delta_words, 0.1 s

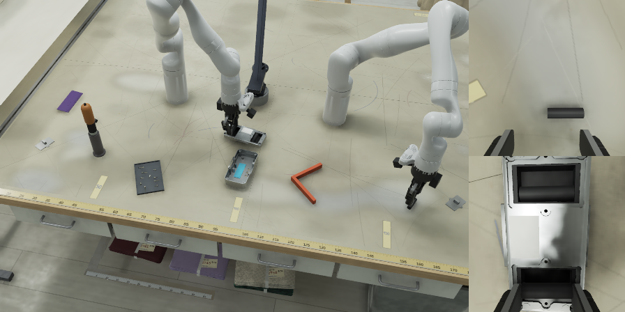R -20 1283 1395, 2 100 6, -41 6 -91, 48. L 577 1247 1019, 0 100 0, 63 0 78, 62. Camera 1328, -1 72 69, 100 1 0

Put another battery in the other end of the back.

R right 1 down 2 away 1 tipnear 3 tipleft 1 close 6 L right 0
